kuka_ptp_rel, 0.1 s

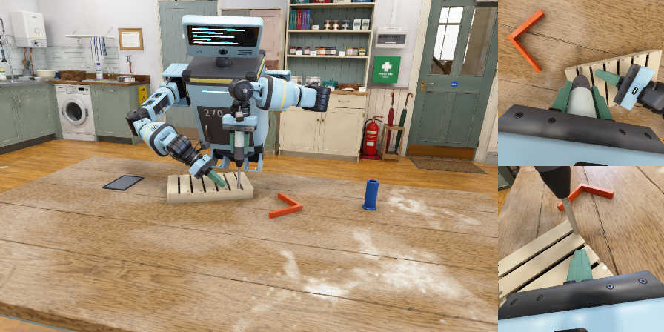R joints 96 12 -86 73 104 -40 133, 538 131 54, -1 79 -61, 100 2 0, 0. L joints 118 39 -83 96 91 -97 58, 537 195 187, 0 -1 -100, 1 -100 1, 35. Torso joints 385. Base. Camera 1623 489 491, -93 -22 -31, -24 97 2

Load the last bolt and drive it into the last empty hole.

L: PTP_REL {A1 -0.11, A2 -0.12, A3 -0.05, A4 -0.16, A5 -0.12, A6 0.11, A7 -0.05}
L: GRIP(25.4)
